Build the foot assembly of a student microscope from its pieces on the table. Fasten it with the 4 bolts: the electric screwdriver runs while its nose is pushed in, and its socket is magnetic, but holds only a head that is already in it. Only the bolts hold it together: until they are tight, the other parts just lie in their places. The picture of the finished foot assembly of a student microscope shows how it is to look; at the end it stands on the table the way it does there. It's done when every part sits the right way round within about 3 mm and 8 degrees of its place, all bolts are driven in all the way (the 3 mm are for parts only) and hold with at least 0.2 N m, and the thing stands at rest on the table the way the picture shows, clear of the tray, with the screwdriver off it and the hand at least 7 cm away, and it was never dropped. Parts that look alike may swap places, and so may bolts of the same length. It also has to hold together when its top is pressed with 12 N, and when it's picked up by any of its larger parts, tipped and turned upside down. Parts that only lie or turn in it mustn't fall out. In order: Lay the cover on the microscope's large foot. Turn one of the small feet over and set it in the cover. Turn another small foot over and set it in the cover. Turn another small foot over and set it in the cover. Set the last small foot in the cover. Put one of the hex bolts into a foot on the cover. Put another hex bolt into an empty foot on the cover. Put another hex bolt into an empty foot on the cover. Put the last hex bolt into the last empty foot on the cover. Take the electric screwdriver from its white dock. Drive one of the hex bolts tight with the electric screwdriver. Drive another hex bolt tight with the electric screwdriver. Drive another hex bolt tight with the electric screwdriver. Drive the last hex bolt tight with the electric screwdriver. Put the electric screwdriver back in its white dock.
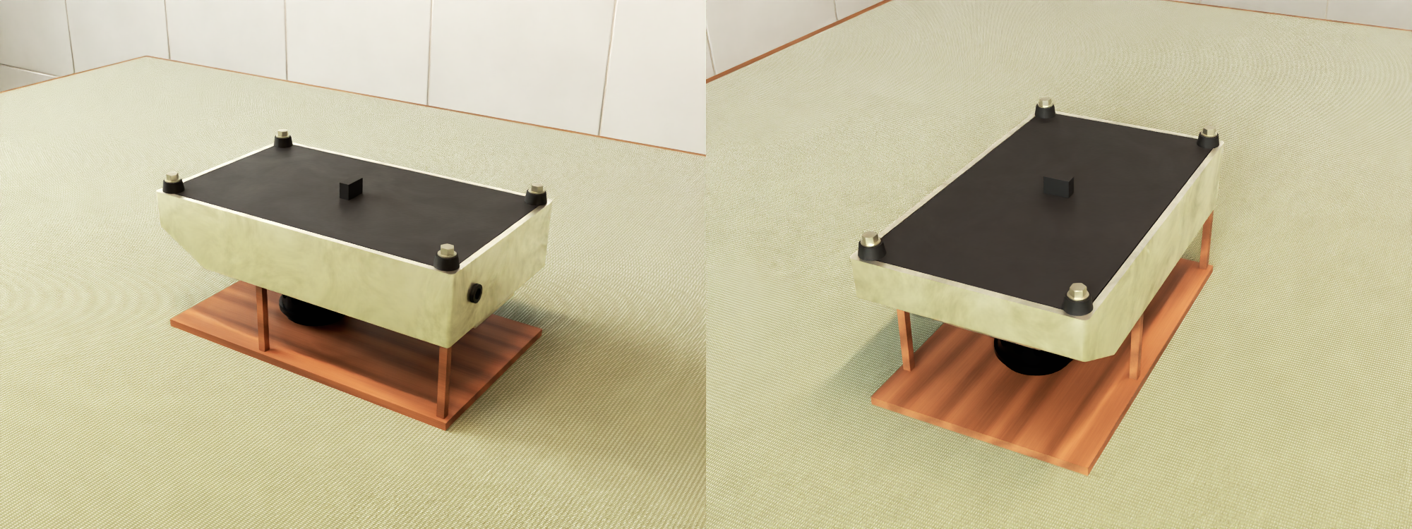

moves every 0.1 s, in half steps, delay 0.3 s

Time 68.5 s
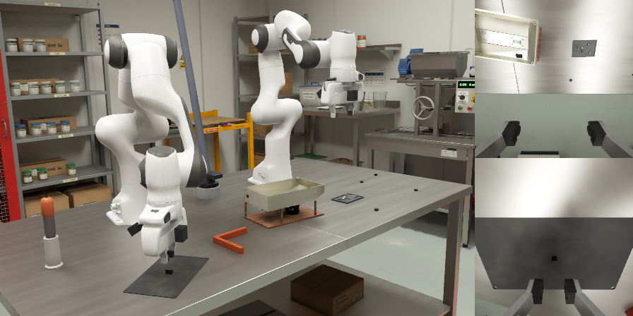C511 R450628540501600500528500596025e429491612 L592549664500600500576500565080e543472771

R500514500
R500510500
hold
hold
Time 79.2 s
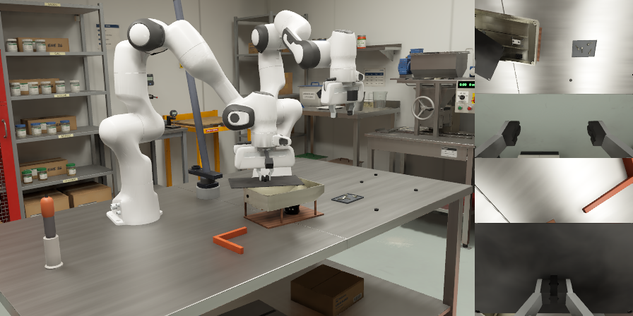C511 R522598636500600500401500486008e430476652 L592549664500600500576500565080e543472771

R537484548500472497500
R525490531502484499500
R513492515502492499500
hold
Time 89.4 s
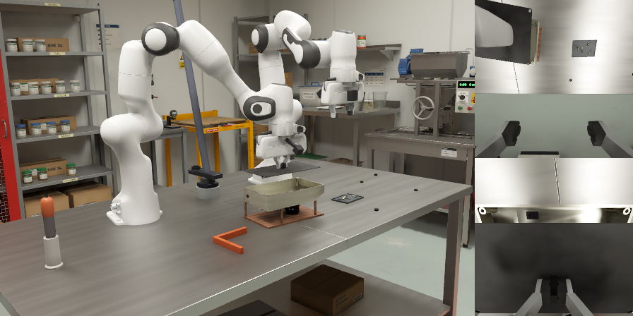C511 R537594657500600501415500447008e437478652 L592549664500600500576500565080e543472771

R504534495
R502520496
R500510500
R500504500
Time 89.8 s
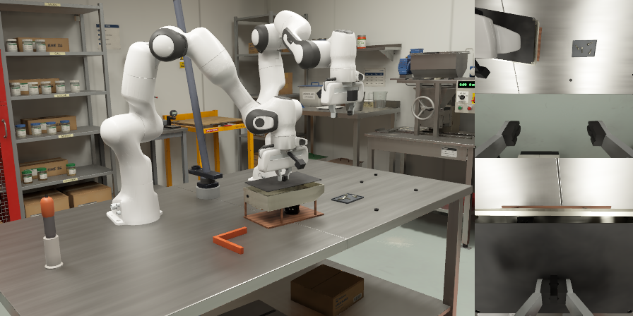C511 R538605655499600505415502447008e445482647 L592549664500600500576500565080e543472771

R498502501
R497500500
R496500498
R498500497501500502500
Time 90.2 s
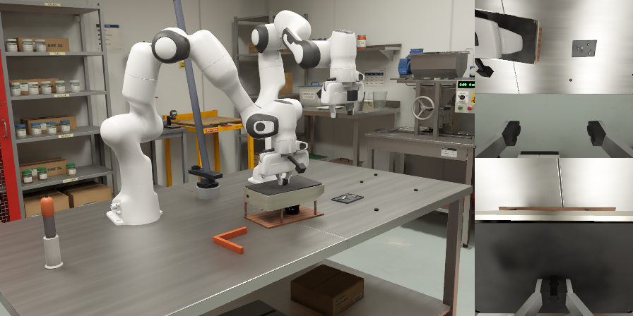C511 R539607655499600504415502447008e447484646 L592549664500600500576500565080e543472771

R499500498
R499500498500500503500
R499500498
R500500497
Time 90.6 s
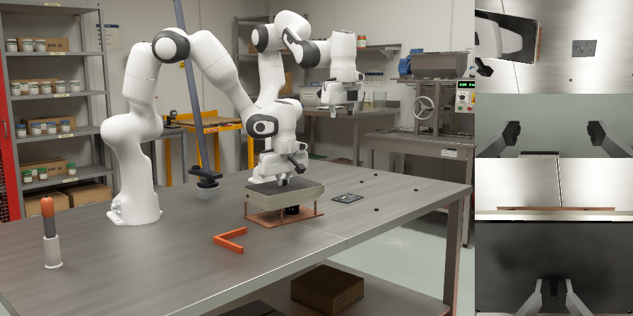C511 R538608655499600504416501447008e447484646 L592549664500600500576500565080e543472771

R502500496
R502500496
R500500497500500500500
R500502497499500498500
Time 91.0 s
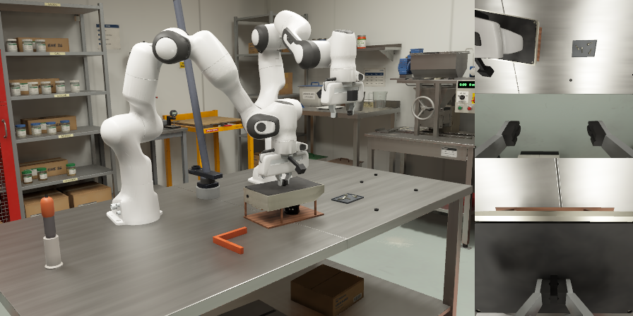C511 R538608654498600503415500447008e448484646 L592549664500600500576500565080e543472771

R500502497496500498500
R500502497
R500500497499500498500
hold
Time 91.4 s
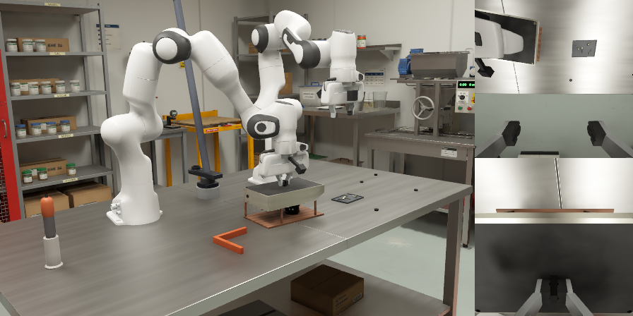C511 R539608654499600502415500447008e448484646 L592549664500600500576500565080e543472771

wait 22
R499498498
R498496501
hold
R500498500498500501516
hold
hold
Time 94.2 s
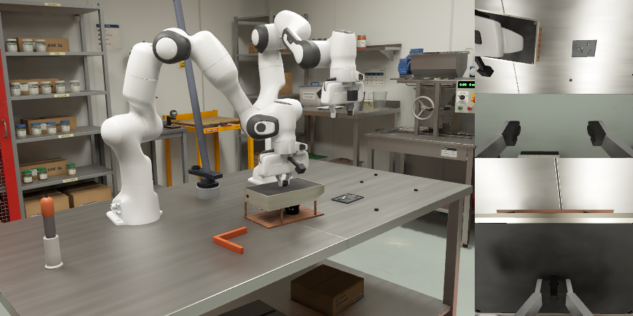C511 R539608654500600501415501447008e448484646 L592549664500600500576500565080e543472771

hold
R498500501
hold
hold
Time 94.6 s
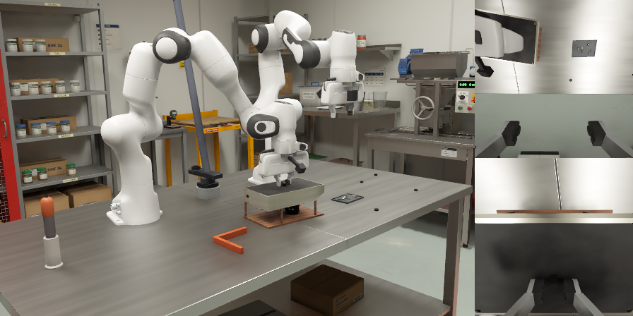C511 R539608654500600501415500447024e448484646 L592549664500600500576500565080e543472771

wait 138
L500502500
R500496500 L504512499
R500488500 L512526499
R502478499 L522548499500498500500
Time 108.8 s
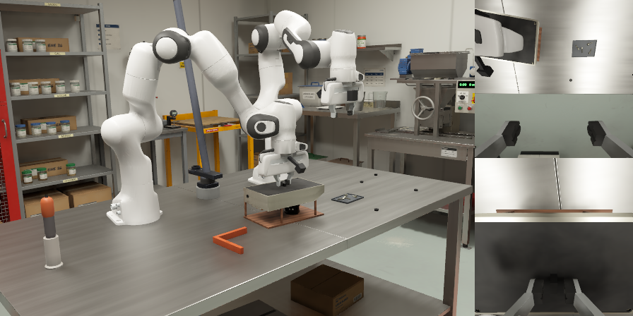C511 R539608654499600501415500447024e448484646 L592549664500600500576500565080e543472771

R502470499 L532566500500496500495
R500458500500502497500 L539584499500490500500
R500448500502508496500 L542594500500484500488
R499438498505518494500 L543596499499478498500
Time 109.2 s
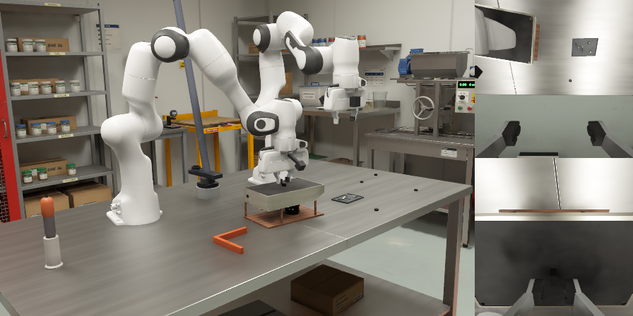C511 R539605654499600500415500447024e446483647 L595557664500600500575500566080e545473769

R500428497510528493500 L544596500499472498490
R499418496513540491500 L546596499499466498500
R497412492517550490500 L549596500499460498489
R497408492519552489500 L549594500497458500500
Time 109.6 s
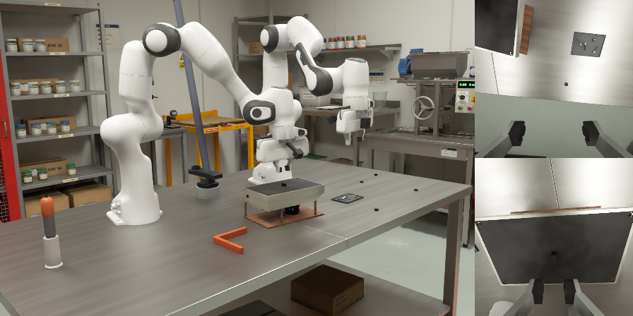C511 R538593654504600503411505455024e439479651 L604576664500600501566500575061e552474760

R499410491522552489500 L548592498497458500491
R497416490523554491500 L545596497499460498500
R497428490527552493500 L541596495499462498493
R497448492528550495500 L534594496499466498500
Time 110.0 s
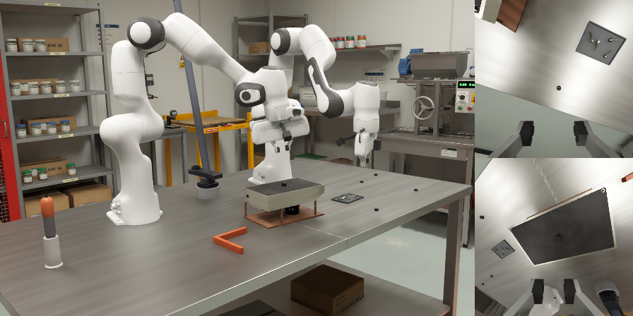C511 R538575653515598512402516490024e426474658 L614596664499600500542500591040e561479749

R497468492529550496500 L528588497499470498497
R497484492529550496500 L518576497499480498500
R498494494530548498500 L512560499499488498500
R498500494533546498500 L505538497499494498500
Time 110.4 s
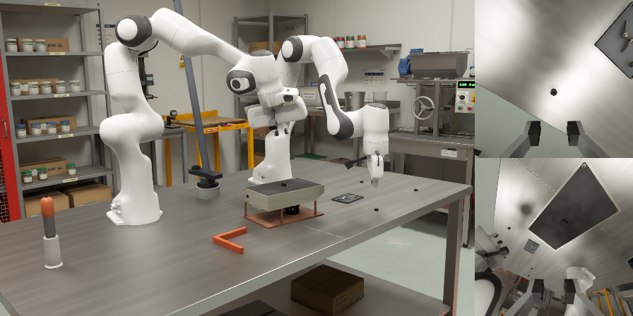C511 R537561651527593523407518532024e416473664 L622616664499600500516500599028e571488737

R497500492534546500500 L500520497
R497498492536546502500 L499506498
R498500494538544502503
R498500494540542504500 L500502500
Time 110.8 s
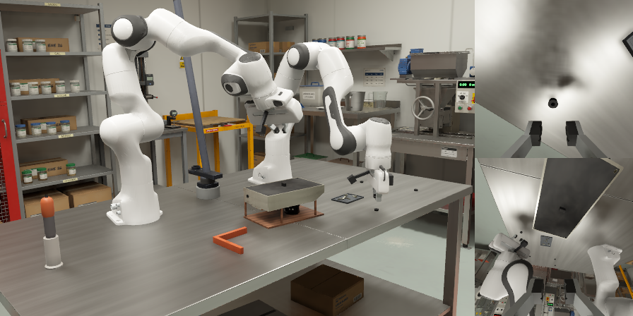C511 R536560649538586533426508566024e413473665 L625627663500600500507500600028e576495730

R498498494541542505500
R497498492542540507496
R497498492542538507500
R498498494545536507500
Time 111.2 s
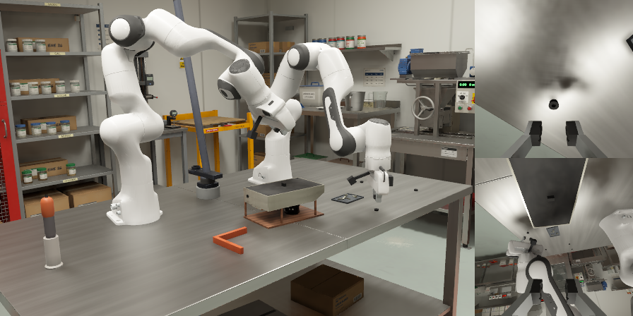C511 R536560648549577542451484586027e412473665 L625628663500600500507500600028e576495729

R497496495546536509500
R498498494546534509500
R498498494547532511500
R497500492548528512500
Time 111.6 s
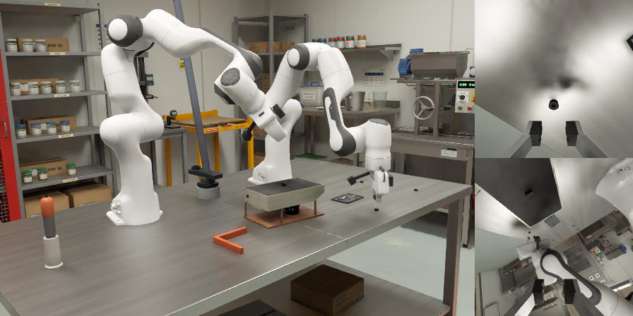C511 R535559647558565550479453586023e411472664 L625628663500600500507500600028e576495729

R497498492548526512500
R499498491551526513500
R497500492551524513503
R496502491552522514500
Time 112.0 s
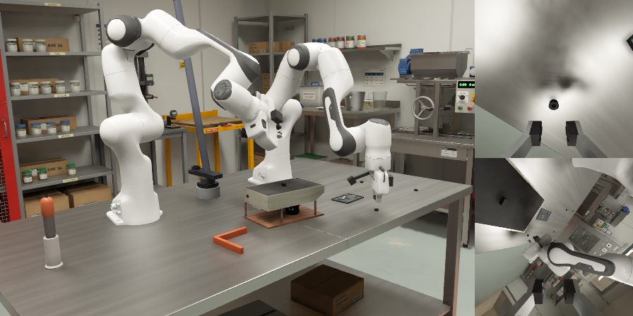C511 R535559645565552556502425566023e412472663 L624628663500600500507500600028e576495729

R497506492552520514497
R497516492553518516500
R495524493553516516500
R493534490555514515500
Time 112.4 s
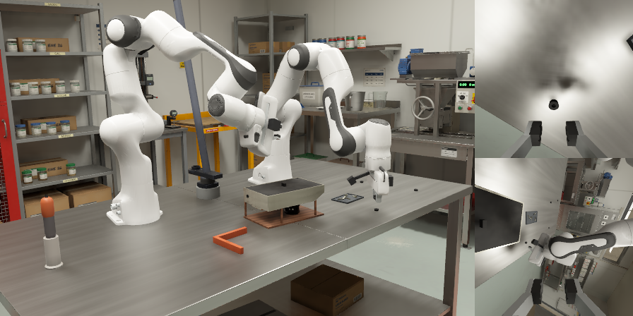C511 R534559644571536561521407531026e413472660 L624628663500600500507500600028e576495729

R495540489555510515500
R495546489556508516500
R496544491553506516500
R499540496548504515500
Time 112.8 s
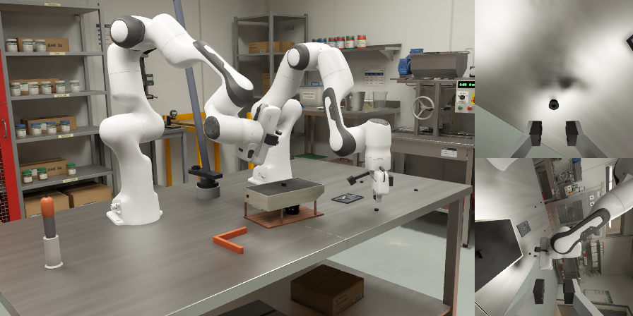C511 R533565642575520563534406490022e419473655 L625628663500600500507500600028e576495729

R506534501541502513500
R513524508529500509500
R517516513518500504500
R517506513508500501500
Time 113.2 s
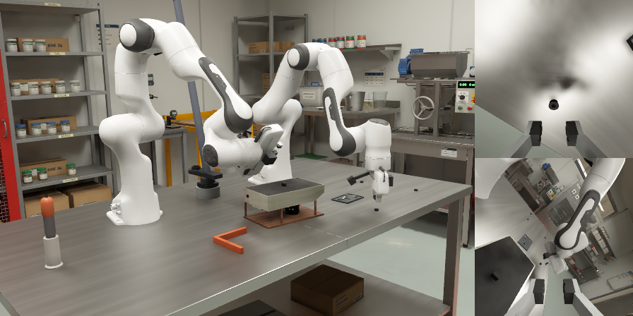C511 R533573641576505565544422455022e429476645 L624628663500600500507500600028e576495729

R513504511
hold
hold
hold
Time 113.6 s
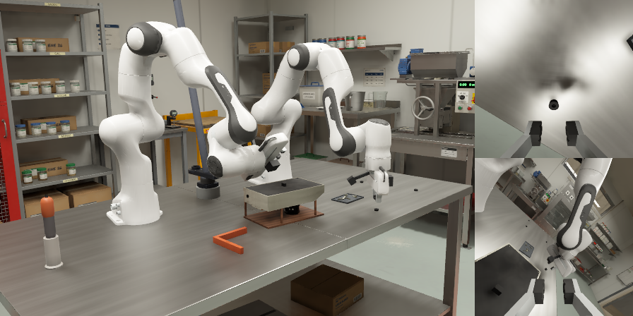C511 R536576643576500565546429446022e435479641 L624628663500600500507500600028e576495729

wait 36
L500504500
L500512500
L497520500
L497524500
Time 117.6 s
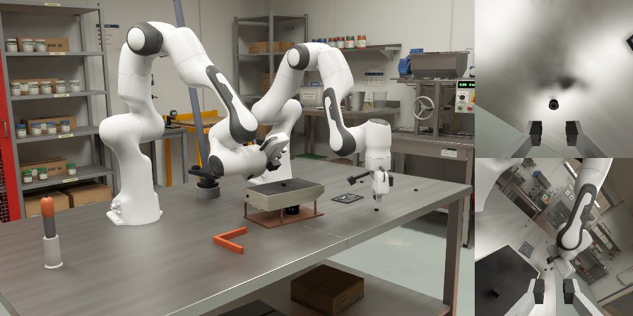C511 R537576643576500565546429447022e435479641 L625628663500600500507500600028e576495729

L499524498
L503524500
L501520502
L500514500
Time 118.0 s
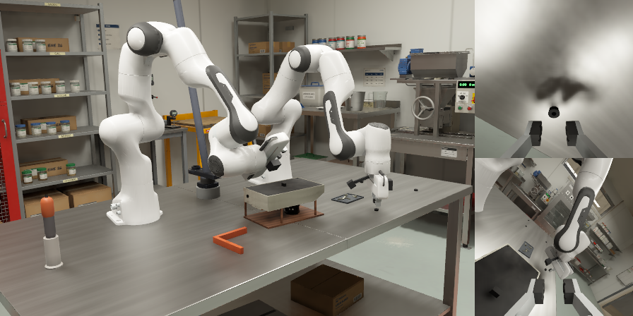C511 R537576643576500565546429447022e435479641 L624632663500600500507500600028e577497728

L500510500
hold
L500502500
L500500500500500500472
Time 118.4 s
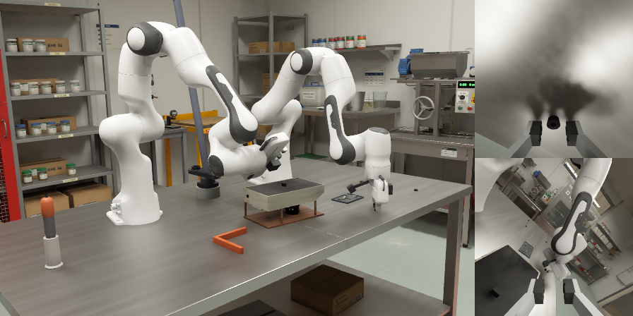C511 R537576643576500565546429447022e435479641 L624636663500600500507500600028e578500726

hold
hold
hold
hold
hold
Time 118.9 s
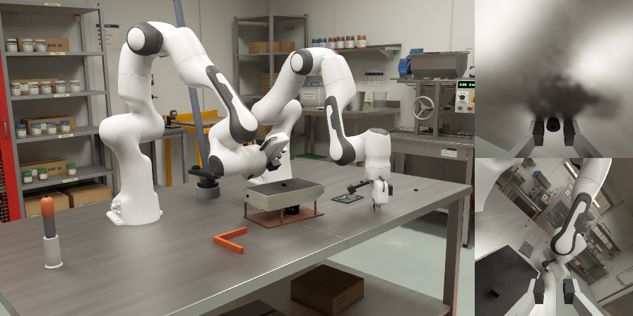C511 R537576643576500565546429447022e435479641 L624636663500600500507500600015e578500725

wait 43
L500494500
L502486499
L500476497
L499466498
L494456499
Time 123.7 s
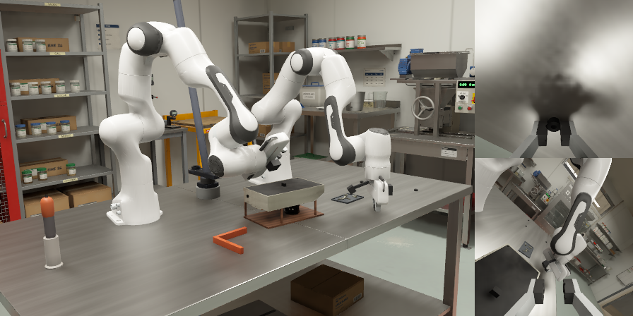C511 R537576643576500565546429447022e435479641 L624636663500600500507500600015e578500726

L490448500
L479440498500500503500
L467430494
L454418494498500504500
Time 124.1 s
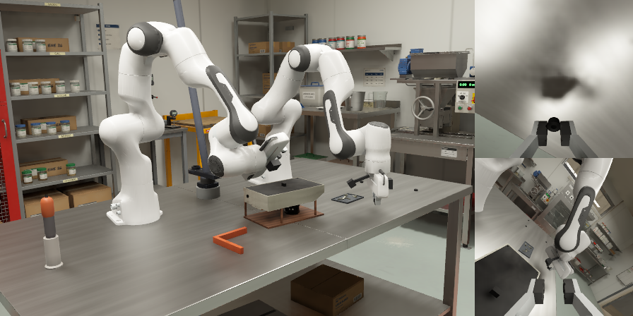C511 R536576643576500565546429447022e435479641 L624629663500600500507500600015e576496729

L444414494496500505500
L439416494494500509500
L431426493490500514500
L425446492484500522500
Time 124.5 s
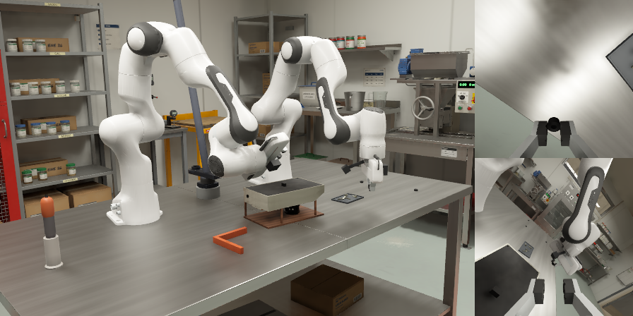C511 R537576643576500565546429447022e435479641 L619617662499600499507501600015e569488736

L417466491476500532500
L411484490469500539500
L407488487464500546500
L409486489463500548500
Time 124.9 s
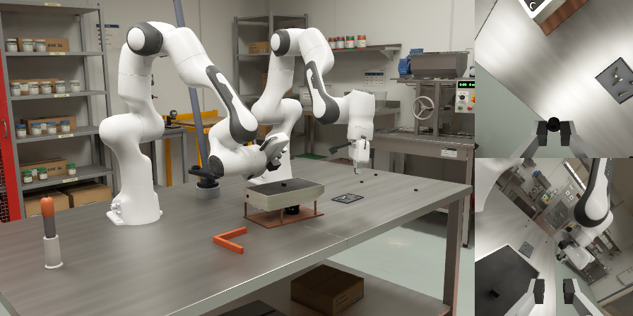C511 R537576643576500565546429447022e435479641 L603599660490599490507511599015e560480747

L410478488462500550500
L413468488461500548500
L415460487461500548500
L421458490461500548500
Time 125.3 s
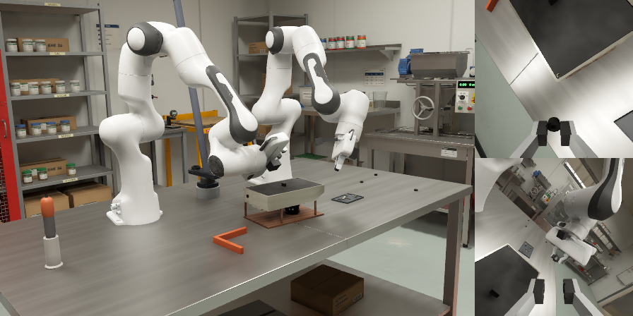C511 R536576643576500565546429447022e435479641 L584596658462586466500536593015e556477752

L427460491459502549500
L433460492459502549500
L439458490461500548500
L442460487465500544500
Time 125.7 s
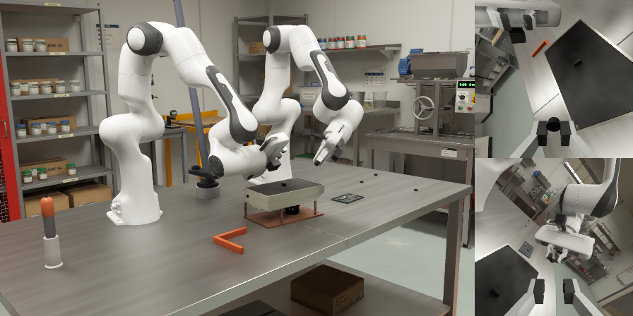C511 R536576643576500565546429447022e435479641 L566588655438557445484559579015e554476755

L447466484470500537500
L453478482480500527500
L463486482487500517500
L475494486
